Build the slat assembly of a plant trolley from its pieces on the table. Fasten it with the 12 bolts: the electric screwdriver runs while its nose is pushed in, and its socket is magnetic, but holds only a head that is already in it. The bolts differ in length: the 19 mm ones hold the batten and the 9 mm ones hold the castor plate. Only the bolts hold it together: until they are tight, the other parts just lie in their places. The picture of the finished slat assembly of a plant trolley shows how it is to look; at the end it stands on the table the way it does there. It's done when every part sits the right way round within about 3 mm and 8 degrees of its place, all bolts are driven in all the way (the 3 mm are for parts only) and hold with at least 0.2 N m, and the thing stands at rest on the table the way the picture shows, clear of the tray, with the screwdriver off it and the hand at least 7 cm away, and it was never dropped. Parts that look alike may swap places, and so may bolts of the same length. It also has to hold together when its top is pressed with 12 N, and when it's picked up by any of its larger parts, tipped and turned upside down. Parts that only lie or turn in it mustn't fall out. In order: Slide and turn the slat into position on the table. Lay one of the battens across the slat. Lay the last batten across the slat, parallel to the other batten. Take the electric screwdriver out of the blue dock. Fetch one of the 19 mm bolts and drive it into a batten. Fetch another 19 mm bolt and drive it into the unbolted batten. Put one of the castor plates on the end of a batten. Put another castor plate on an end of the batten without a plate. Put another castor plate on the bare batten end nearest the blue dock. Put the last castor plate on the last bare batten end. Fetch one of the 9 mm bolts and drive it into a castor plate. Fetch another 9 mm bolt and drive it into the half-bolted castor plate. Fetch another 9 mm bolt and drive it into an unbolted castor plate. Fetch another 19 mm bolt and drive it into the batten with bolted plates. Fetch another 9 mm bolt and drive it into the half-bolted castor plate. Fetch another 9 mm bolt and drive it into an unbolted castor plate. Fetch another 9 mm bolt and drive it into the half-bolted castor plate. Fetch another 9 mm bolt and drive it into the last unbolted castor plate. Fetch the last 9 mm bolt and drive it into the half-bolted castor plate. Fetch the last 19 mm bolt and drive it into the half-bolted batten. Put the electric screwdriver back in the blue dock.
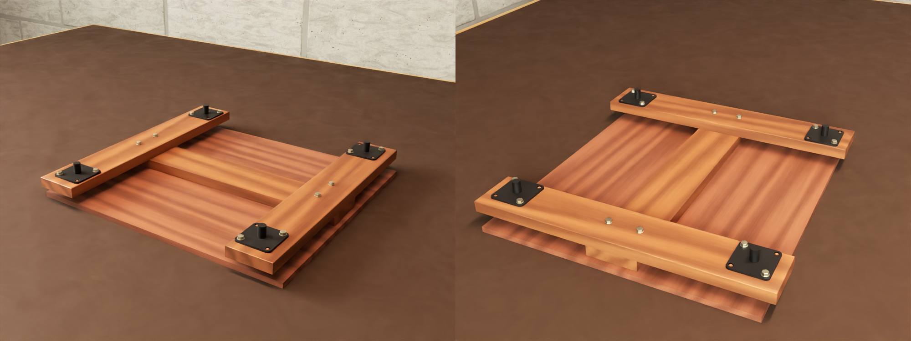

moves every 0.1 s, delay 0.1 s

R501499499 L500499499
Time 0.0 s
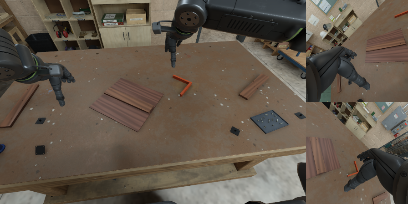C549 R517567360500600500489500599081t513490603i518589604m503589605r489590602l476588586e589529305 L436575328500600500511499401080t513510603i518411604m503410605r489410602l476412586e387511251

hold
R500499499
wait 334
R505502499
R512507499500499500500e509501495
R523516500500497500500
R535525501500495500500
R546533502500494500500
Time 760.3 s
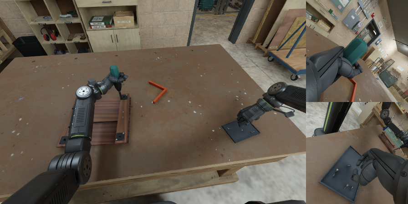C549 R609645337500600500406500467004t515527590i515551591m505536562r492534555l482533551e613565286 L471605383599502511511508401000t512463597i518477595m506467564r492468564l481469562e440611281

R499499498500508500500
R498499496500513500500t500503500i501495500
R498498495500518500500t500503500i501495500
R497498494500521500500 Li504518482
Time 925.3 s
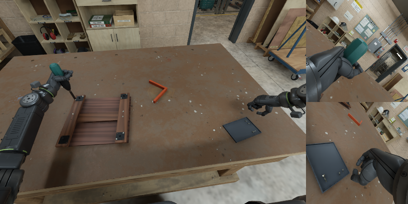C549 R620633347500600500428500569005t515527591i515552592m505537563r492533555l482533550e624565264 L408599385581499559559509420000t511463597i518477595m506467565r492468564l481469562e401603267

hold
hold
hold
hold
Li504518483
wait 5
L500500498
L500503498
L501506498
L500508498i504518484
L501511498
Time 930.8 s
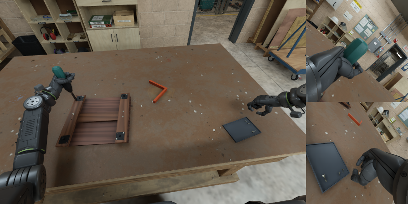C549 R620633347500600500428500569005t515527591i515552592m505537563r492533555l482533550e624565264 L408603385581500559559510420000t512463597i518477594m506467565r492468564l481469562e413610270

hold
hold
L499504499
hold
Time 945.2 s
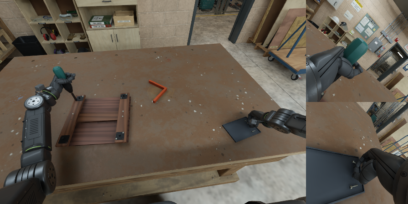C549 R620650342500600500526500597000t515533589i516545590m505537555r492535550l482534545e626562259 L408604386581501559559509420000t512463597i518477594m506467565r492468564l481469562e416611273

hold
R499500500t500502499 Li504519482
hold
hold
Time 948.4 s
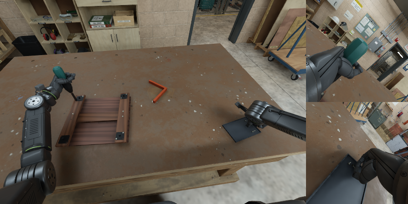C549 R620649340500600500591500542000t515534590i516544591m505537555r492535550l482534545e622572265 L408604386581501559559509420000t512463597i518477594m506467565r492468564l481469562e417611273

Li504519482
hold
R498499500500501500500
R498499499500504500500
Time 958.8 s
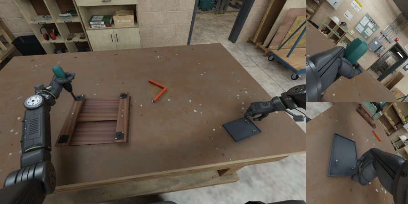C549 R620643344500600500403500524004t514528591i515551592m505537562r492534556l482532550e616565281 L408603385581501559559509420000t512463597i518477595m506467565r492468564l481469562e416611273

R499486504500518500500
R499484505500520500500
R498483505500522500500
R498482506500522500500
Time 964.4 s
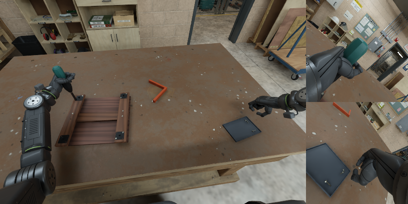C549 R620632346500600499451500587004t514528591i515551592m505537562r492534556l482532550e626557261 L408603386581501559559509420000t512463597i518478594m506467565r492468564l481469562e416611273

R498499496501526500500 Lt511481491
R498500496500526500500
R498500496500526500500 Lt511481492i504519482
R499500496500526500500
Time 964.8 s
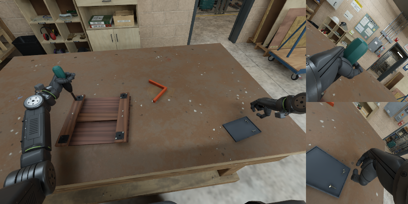C549 R620632345500600500478500597004t514528591i515551592m505537562r492534556l482532550e627556256 L408603386581501559559509420000t511462596i518476596m506467565r492468564l481469562e416611273

R499501496500526500500
R499501496500526499500
R499501496500527499500 Lt511481491
R499501496501527499500 Li504518483
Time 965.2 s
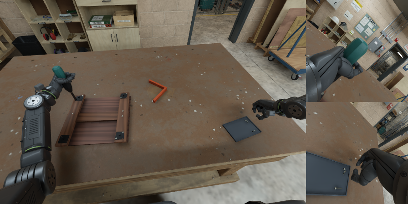C549 R620633344499600499505501600004t514528591i515551592m505537562r492534556l482532550e627556254 L408603386581501559559509420000t511463597i518477595m506467565r492468564l481469562e416611273

R499502496501527500500
R499502496501526500500
R499503496500526500500
R498503496500526499500
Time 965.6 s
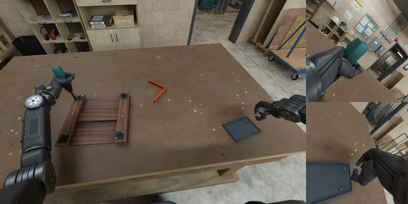C549 R620634343499600500534501594004t514528591i515551592m505537562r492534556l482532550e627556254 L408603386581501559559509420000t512462597i518477595m506467565r492468564l481469562e416611273

R497503496500526499500
R498503496500526499500
R499503495500526500500
R499504495500526500500
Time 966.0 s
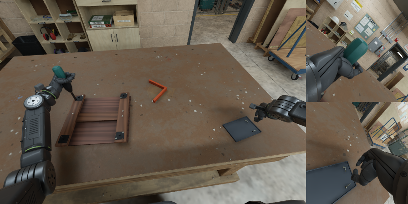C549 R620635341500600500559500581004t514528591i515551592m505537562r492534556l482532550e627557257 L408603386581501559559509420000t512462597i518477595m506467565r492468564l481469562e416611273

R499505495500526500500e495500518
R498506495500526499500 Li504517484
R498506495500526499500
R498506495500526499500
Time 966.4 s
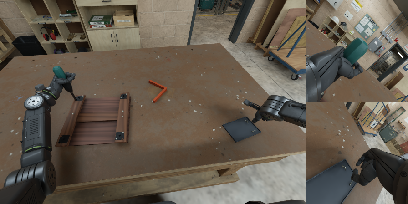C549 R620637340499600500579501561004t514528591i515551592m505537562r492534556l482532550e625558262 L408604386581501559559509420000t512463597i518477594m506467565r492468564l481469562e417611273

R499506495499526500500
R499506496499525500500
R499507497499522500500
R499510498500516499500
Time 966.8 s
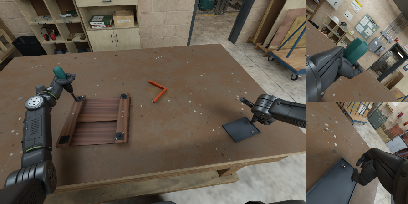C549 R620640338499600500593501537004t514528591i515551592m505537562r492534556l482532550e624560267 L408604386581501559559509420000t512463597i518477594m506467565r492468564l481469562e417611273

R498512499500510499500
R498510499 Li503517485
hold
R499502499500501500500
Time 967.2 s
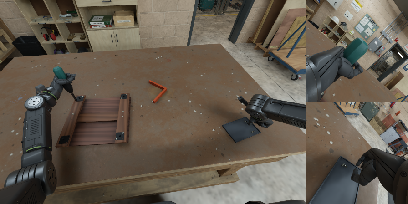C549 R620644338500600500597500523004t514528591i515551592m505537562r492534556l482532550e622561271 L408604386581501559559509420000t512463597i518477595m506467565r492468564l481469562e417611273

Li504519482
Lt511482492
hold
hold
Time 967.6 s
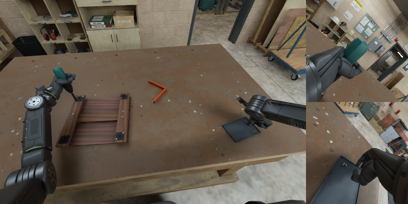C549 R620644338499600500598501522004t514528591i515551592m505537562r492534556l482532550e622562272 L408604386581501559559509420000t511462597i518477595m506467565r492468564l481469562e417611273

hold
hold
Li504518483
hold
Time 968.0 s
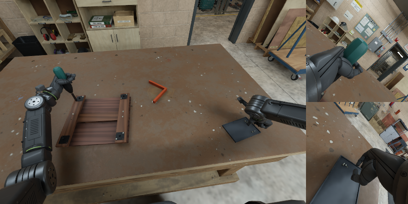C549 R620644338499600500598501522004t514528591i515551592m505537562r492534556l482532550e622562272 L408604386581501559559509420000t511463597i518477595m506467565r492468564l481469562e417611273

hold
hold
hold
hold
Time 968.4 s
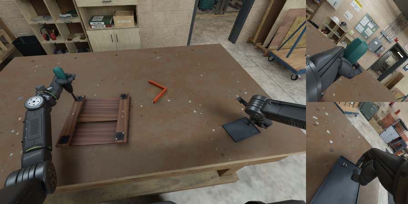C549 R620644338499600500598501522004t514528591i515551592m505537562r492534556l482532550e622562272 L408604386581501559559509420000t511463597i518477595m506467565r492468564l481469562e417611273

hold
hold
hold
Li504517484
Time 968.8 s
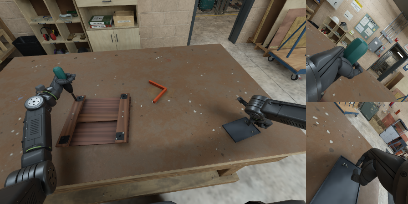C549 R620644338499600500598501522004t514528591i515551592m505537562r492534556l482532550e622562272 L408604386581501559559509420000t512463597i518477594m506467565r492468564l481469562e417611273

hold
hold
hold
hold
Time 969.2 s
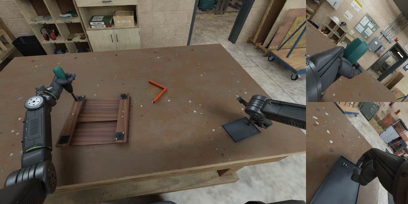C549 R620644338499600500598501522004t514528591i515551592m505537562r492534556l482532550e622562272 L408604386581501559559509420000t512463597i518477594m506467565r492468564l481469562e417611273

hold
hold
Li503517484
R498500501 Lt511481491
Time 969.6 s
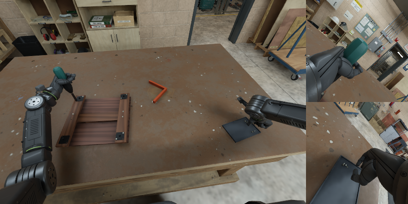C549 R620644338499600500598501522004t514528591i515551592m505537562r492534556l482532550e622562272 L408604386581501559559509420000t512463597i518477594m506467565r492468564l481469562e417611273

R497503506500503500500
R496507511500505500500e491502518
R495510514500506500500
R496511513500506499500
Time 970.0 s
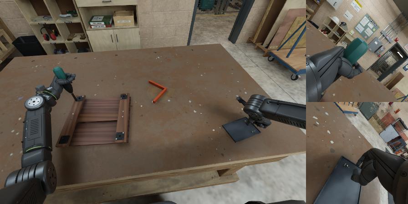C549 R619645339499600500598501520004t514528591i515551592m505537562r492534556l482532550e621562274 L408604386581501559559509420000t512463597i518477594m506467565r492468564l481469562e417611273

R497512509
R498511505
hold
hold
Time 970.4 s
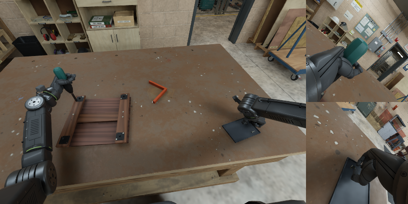C549 R619650343500600499599500515004t514528591i515551592m505537562r492534556l482532550e618564279 L408605386581501559559509420000t512462596i518477594m506467565r492468564l481469562e417611273

hold
hold
Ri500501501
L499505499
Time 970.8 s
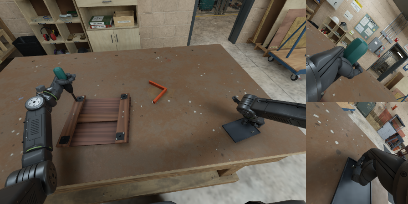C549 R619650343500600500599500514004t514528591i515551591m505537562r492534556l482532550e617565280 L408605386581501559559509420000t512462596i518478594m506467565r492468564l481469562e417611273

Li504517485
hold
hold
R499500500 Lt511482492i504519482
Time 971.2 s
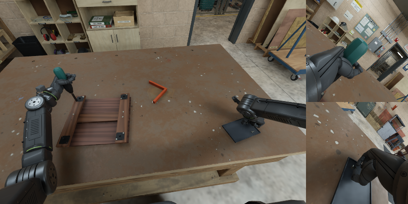C549 R619650343500600500599500514004t514528591i515551591m505537562r492534556l482532550e617565280 L408605386581501559559509420000t512462596i518476595m506467565r492468564l481469562e417611273

Ri499502502
hold
Rt500501500i500501501
R499500499t500502499i500498499
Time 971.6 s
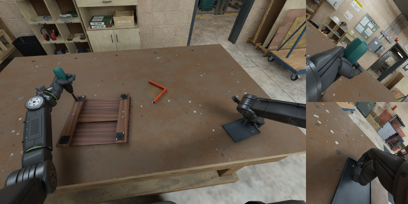C549 R619650343500600500599500514004t514528591i515551592m505537562r492534556l482532550e617565280 L408605386581501559559509420000t512463597i518477595m506467565r492468564l481469562e417611273

Rt500503499i500497499m500500498r500500498l500500498 Li504518483
Rt500503499m500500497r500500497
R499499500i500498499
Rt500502499i500498499m500500497r500500497l501500498
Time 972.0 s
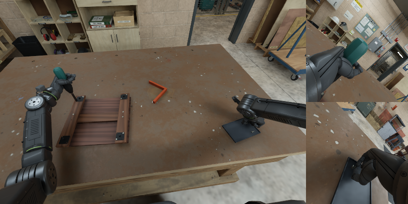C549 R619650343500600500599500514000t514530590i515549591m505537560r492534554l482532549e617565280 L408604386581501559559509420000t512463597i518477595m506467565r492468564l481469562e417611273

R499499500m500500497
Rt500502500r500500498l500501498
R499500499i500499500m500500498r500501498
hold
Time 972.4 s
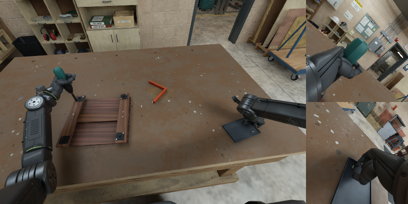C549 R619650343500600500599500514000t514532589i516547590m506537557r492533551l483533547e617565280 L408605386581501559559509420000t512463597i518477595m506467565r492468564l481469562e417611273

Ri500498500l500501499
Rt500501499r499501499 Li504517484
Rt500501499
Rt500502499
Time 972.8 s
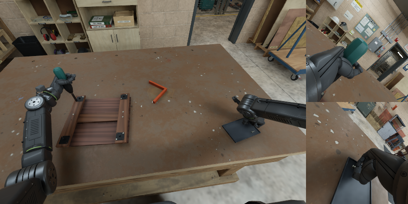C549 R619651343500600500599500514000t515533589i516546590m506537556r492535550l482534545e617565280 L408605386581501559559509420000t512463597i518477594m506467565r492468564l481469562e417611273

Rt500501500i500499500
hold
hold
Rt500501500
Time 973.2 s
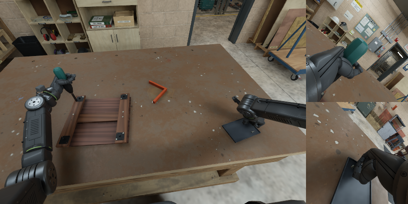C549 R619651343500600500599500514000t515534589i516546590m506537556r491535549l482534545e617565280 L408605386581501559559509420000t512463597i518477594m506467565r492468564l481469562e417611273

Ri500498500 Lt511481491
R499499500 Li503517485
hold
Rt500501500
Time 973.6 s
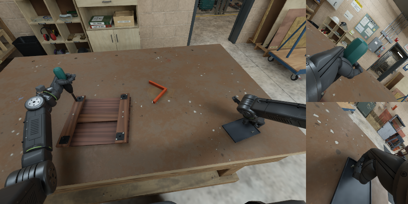C549 R619650343500600500599500514000t515534589i516545591m506537556r491535549l482534545e617565280 L408605386581501559559509420000t512463597i518477595m506467565r492468564l481469562e417611273

Lt511482492i504519482
Rt500502499
hold
Ri500498499
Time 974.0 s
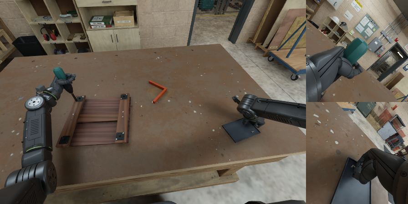C549 R619650343500600500599500514000t514534589i516545591m506537556r491535549l482534545e617565280 L408605386581501559559509420000t511463597i518477595m506467565r492468564l481469562e417611273

hold
Rt501502500
R499500499 Li504518483
hold
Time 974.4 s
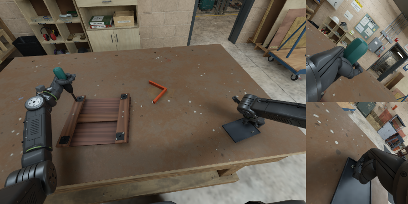C549 R619650343500600500599500514000t514534589i516545591m506537556r491535549l482534545e617565280 L408605386581501559559509420000t512463597i518477595m506467565r492468564l481469562e417611273

hold
hold
hold
hold
